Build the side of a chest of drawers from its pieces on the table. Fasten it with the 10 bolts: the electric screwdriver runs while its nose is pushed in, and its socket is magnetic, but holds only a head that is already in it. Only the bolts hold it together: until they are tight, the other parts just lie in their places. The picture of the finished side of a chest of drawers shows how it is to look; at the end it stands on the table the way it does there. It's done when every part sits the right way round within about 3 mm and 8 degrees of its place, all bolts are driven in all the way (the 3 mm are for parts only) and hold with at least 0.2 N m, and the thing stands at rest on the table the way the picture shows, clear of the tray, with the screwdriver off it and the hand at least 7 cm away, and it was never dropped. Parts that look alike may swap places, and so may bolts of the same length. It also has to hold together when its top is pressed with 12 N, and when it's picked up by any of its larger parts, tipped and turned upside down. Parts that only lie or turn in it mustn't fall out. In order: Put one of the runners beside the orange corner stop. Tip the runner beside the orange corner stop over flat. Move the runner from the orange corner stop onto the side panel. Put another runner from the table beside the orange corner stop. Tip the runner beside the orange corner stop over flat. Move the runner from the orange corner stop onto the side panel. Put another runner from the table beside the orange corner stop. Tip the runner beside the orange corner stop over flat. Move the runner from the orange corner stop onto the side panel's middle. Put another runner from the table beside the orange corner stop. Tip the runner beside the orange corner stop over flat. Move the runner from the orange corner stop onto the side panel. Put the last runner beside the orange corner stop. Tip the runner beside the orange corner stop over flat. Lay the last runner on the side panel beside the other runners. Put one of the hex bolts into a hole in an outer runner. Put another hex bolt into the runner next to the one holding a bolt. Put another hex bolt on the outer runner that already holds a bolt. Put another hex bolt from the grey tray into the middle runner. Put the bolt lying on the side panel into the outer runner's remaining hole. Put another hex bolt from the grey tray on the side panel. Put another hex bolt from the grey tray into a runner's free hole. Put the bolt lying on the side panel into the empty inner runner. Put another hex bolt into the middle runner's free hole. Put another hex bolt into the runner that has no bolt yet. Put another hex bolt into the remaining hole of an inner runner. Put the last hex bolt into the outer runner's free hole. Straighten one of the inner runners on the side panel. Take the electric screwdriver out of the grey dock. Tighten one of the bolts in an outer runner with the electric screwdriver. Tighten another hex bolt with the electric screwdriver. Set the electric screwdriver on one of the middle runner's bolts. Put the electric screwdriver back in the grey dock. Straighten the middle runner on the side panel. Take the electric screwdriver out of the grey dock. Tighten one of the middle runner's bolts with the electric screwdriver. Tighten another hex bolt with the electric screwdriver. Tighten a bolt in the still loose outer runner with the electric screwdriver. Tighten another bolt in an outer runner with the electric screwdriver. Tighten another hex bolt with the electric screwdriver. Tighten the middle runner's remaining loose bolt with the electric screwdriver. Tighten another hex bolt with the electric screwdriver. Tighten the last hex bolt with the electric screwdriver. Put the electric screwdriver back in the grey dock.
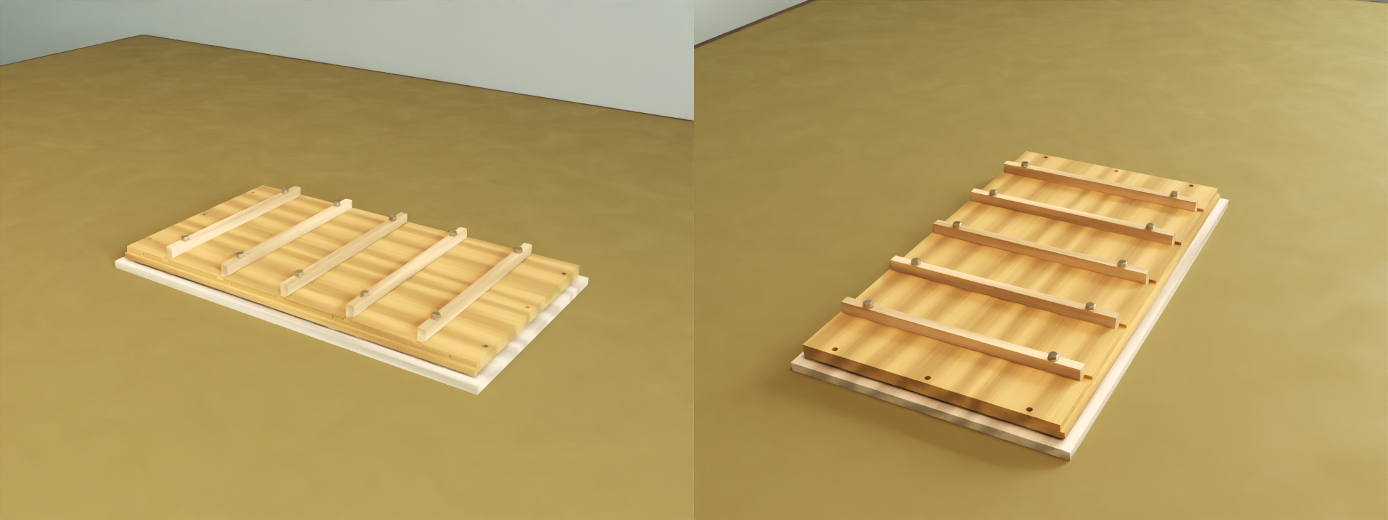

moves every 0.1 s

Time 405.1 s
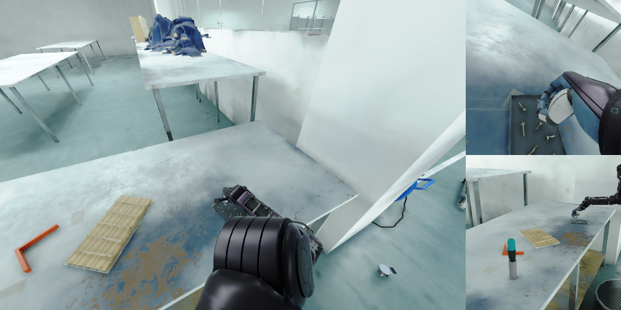C540 R490670367478598496485500599000t515532590i516543592m506537558r492534552l482533547e547620294 E430539

R498478500t500502499
R498485500
hold
hold
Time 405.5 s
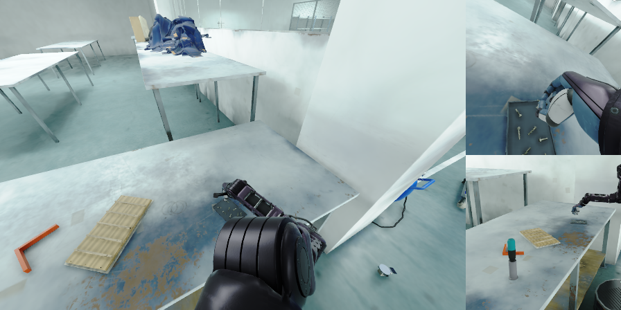C540 R489664367478598496485500599000t515532590i516543592m506537559r492534552l482533547e549618296 E430539

R499500499
hold
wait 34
Rt501502500
hold
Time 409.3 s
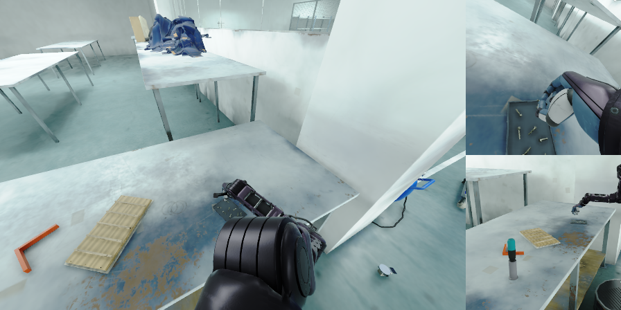C540 R489664367478598496485500599000t515533590i516543592m506537559r492534552l482533547e549618296 E430539

hold
Ri500498499
Rt500501499
hold
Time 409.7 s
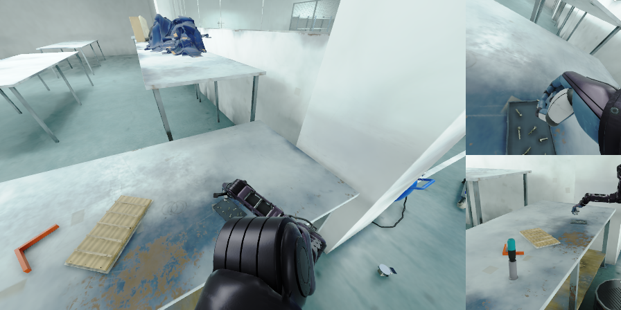C540 R489664367478598496485500599000t515533591i516543592m506537559r492534552l482533547e549618296 E430539

hold
hold
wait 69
B501501501
B507507505
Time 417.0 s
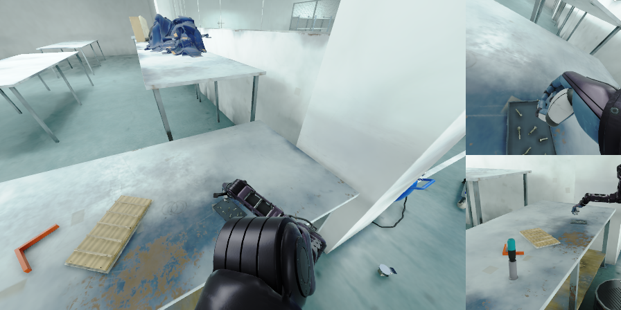C540 R489664367478598496485500599000t515532590i516543592m506537559r492534552l482533547e549618296 E430539

B518516513
Rt499502499 B529526521
B536534527
B539537529
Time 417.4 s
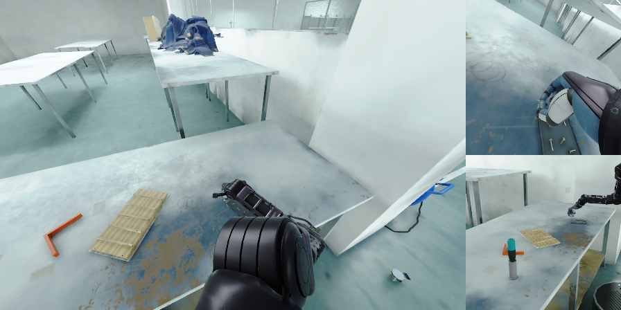C540 R489664367478598496485501599000t514533590i516543592m506537559r492534552l482533547e548618295 E430539

B539537529
B534532526
B526524520
B515513511
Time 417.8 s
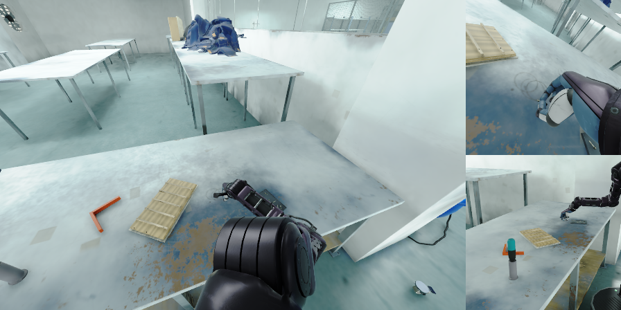C540 R490664368479598496485500599000t514533590i516543592m506537559r492534552l482533547e551618296 E430539

R503500500500500501500 B507506505
Rt501501499 B511507507
B523516514
B535524521
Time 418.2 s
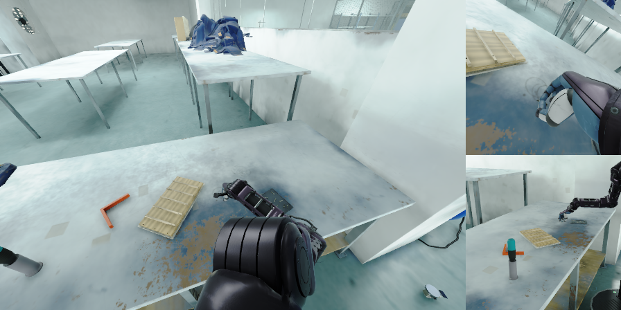C540 R488664367477597496485500599000t515532590i516543592m506537559r492534552l482533547e546618295 E429539

Rt500502499 B543529526
B545531528
B542530526
B536525522
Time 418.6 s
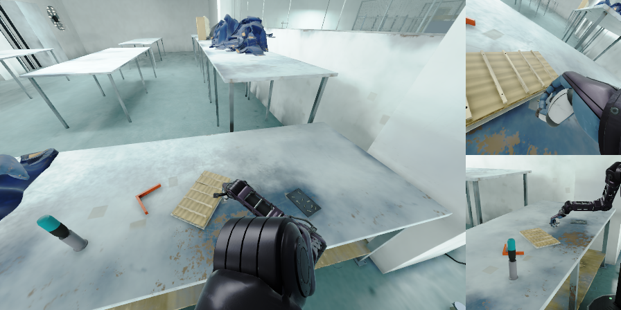C540 R490664367478598496485500599000t515532590i516543592m506537559r492534552l482533547e547618295 E430539

B524516515
B512508508
hold
hold
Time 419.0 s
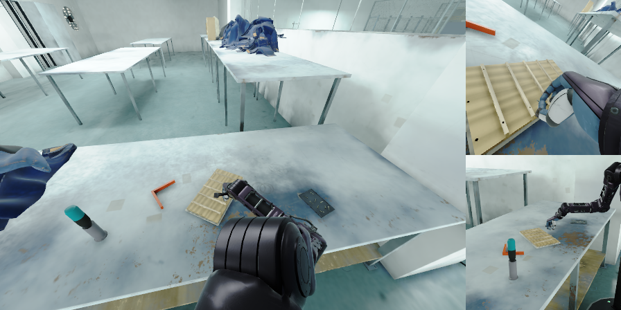C540 R490664368478598496485500599000t515532590i516543592m506537559r492534552l482533547e550618296 E430539

hold
hold
hold
hold
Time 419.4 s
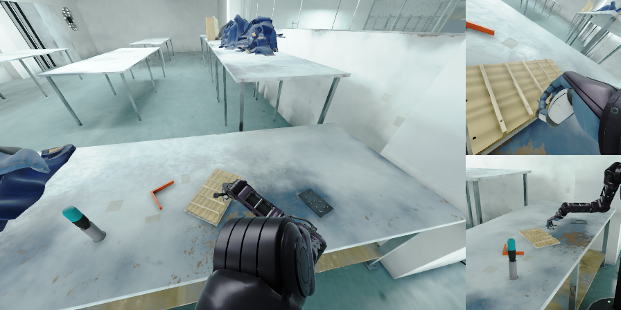C540 R490664367478597496485500599000t515532590i516543592m506537559r492534552l482533547e549618296 E430539

hold
hold
hold
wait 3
R499499499
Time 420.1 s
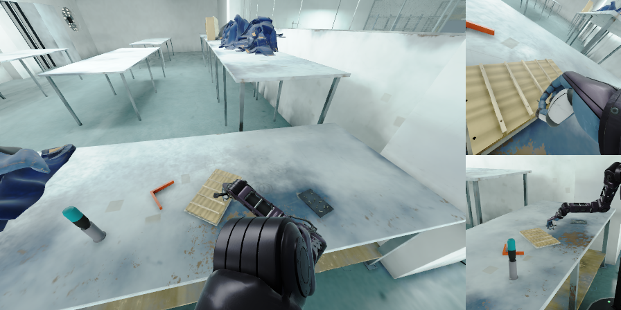C540 R489664367478597496485500599000t515532590i516543592m506537559r492534552l482533547e549618296 E430539

Re502506502
Re504510504
R500499500e505513505
Rt501502499e504513505
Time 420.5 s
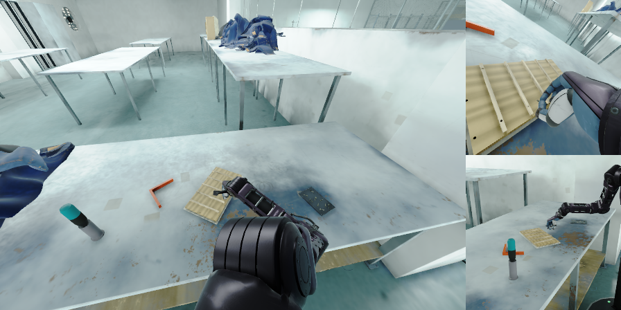C540 R489659367478597496485500599000t514532590i516543592m506537559r492534552l482533547e550617297 E430539

Re504514505
Re504514506
Re504513506
R499500499e503512506
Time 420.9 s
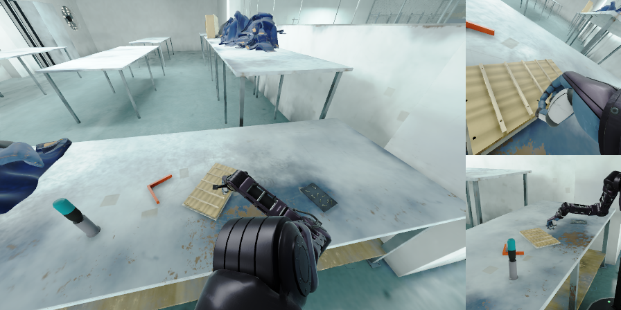C540 R490651367478597497485500599000t515532590i516543592m506537559r492534552l482533547e552614298 E430539

Re502511505
hold
R499500500e501506503
hold
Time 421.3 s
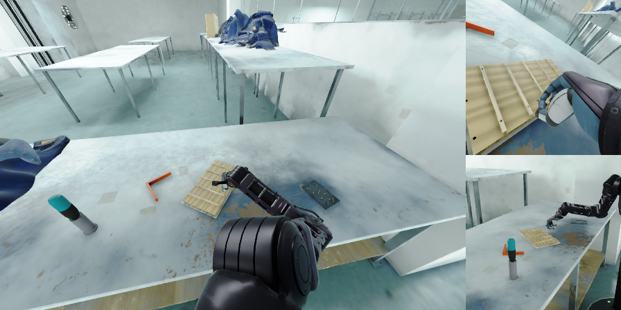C540 R489646367478597497485500599000t515532590i516543592m506537559r492534552l482533547e553613300 E430539

hold
hold
hold
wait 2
Rt500501500i500499499
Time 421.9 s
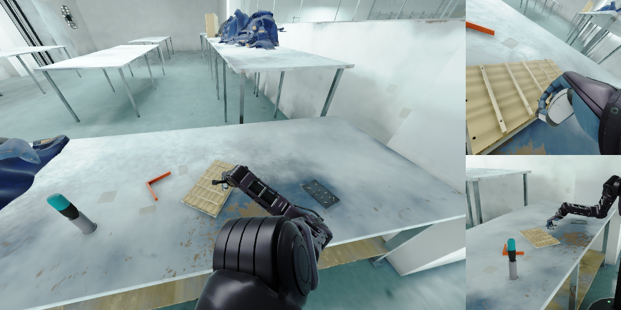C540 R489645367478597496485500599000t515532590i516543592m506537559r492534552l482533547e553613300 E430539

R498499502501499498500l500500501
R496499507503497495500r500500501
R494498512504495492500m500500501
R493497515505493490500
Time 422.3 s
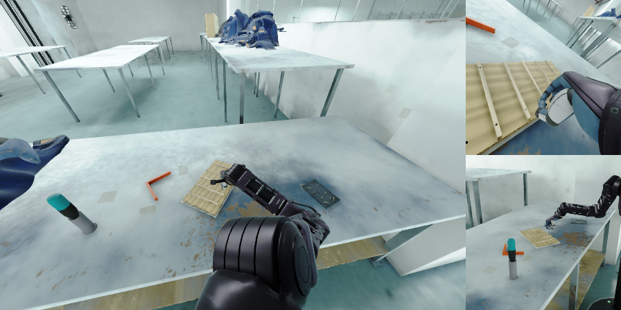C540 R489645369483598498482499598000t515532590i516543592m506537559r492534552l482533548e552612304 E430539

R493498518506492488500
R492499520508491486500
R492498520508491486500m499500501r500500501
R492498520508491486500l501500501
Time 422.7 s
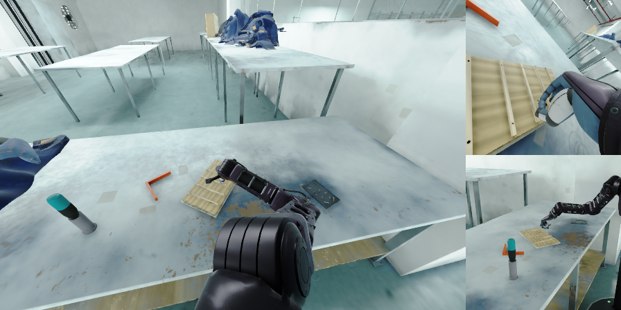C540 R486644378503600508468493595000t515532590i516543592m506536560r492534553l482533548e548607313 E430539

R492498520508491486500
R492499520508491486500
R492499520508491485500
R492500521508491485500
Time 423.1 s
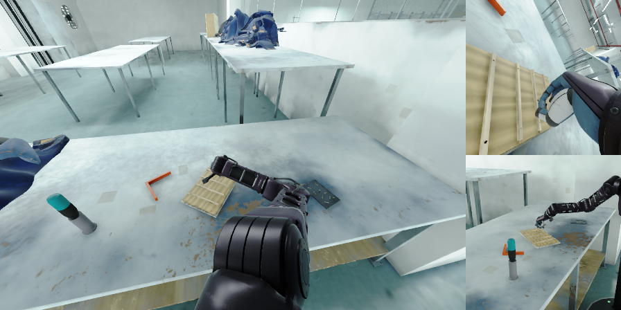C540 R484644387519596519456491590000t515533590i516543592m505536560r492534554l483533549e543602321 E430539

R492499521508490486500
R492498521507490486500i500499500
R492498521508491486500
R492500521508491486500
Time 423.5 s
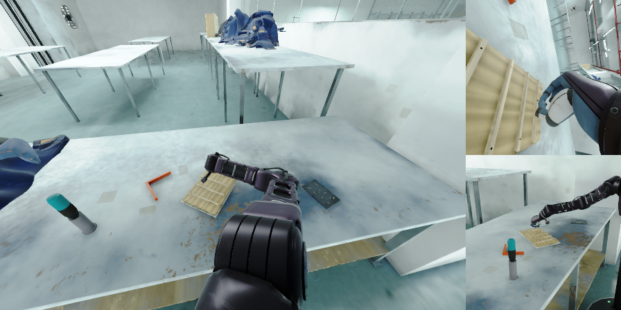C540 R481643397537586534441493581000t515533590i516543592m505536560r492534554l483533549e536597328 E430539

R492500520508491486500
R493499520507491486500
R493499520507490486500
R493499519508490486500
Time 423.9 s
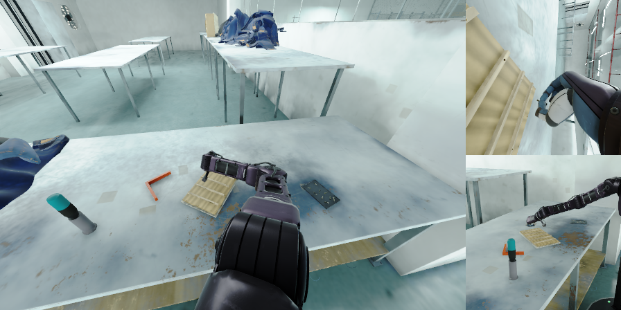C540 R478643407548573549430498571000t515533591i516543592m505536560r492534554l483533549e529596332 E430539

R493500518508491486500
R493500518508491486500i500499499
R494501517507491488500
R495503514505493490500
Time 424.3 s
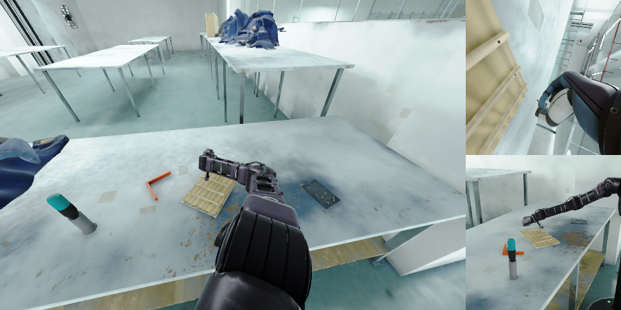C540 R476643414553558561423505563000t515533591i516543592m505536560r492534554l483533549e521597333 E430539

R496505511504495492500
R497506508503496495500
R498505504502498497500
hold
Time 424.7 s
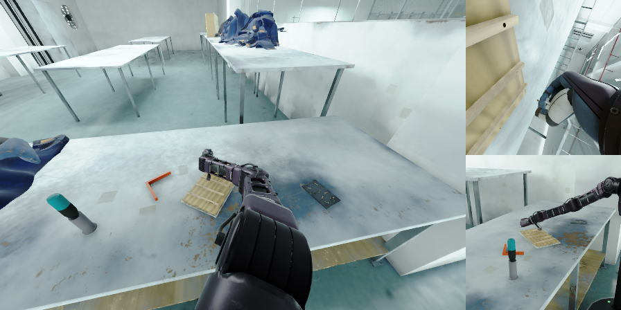C540 R475645419554550568419510558000t515533590i516543592m505536560r492534554l483533549e516598333 E430539

hold
hold
hold
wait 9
Rt500501499
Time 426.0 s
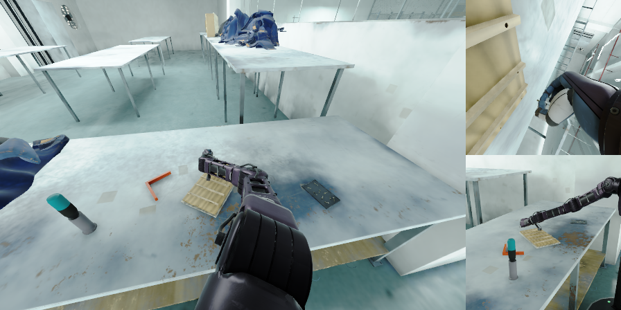C540 R475645420555549568419510558000t515533590i516543592m505536560r492534554l483533549e516599333 E430539

hold
hold
hold
hold
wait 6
